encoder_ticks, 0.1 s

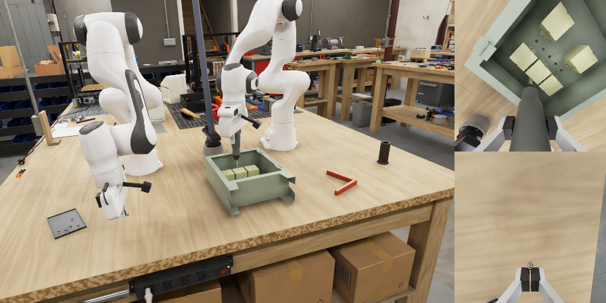R joints -10 19 2 138 21 20 -112, 556 -432 78, 8 12 -99, 99 -11 7, 2. L joints 39 -5 13 150 2 35 -81, 325 18 181, 0 0 -100, 74 -67 0, 37. Camera 1413 -333 582, -89 26 -37, 30 95 -5
1935,2267,2070,3623,2288,2272,777,2,2492,1995,2201,3749,2070,2449,1122,37

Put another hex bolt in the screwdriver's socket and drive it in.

1919,2246,2149,3651,2448,2252,798,0,2491,1997,2201,3754,2069,2438,1123,27
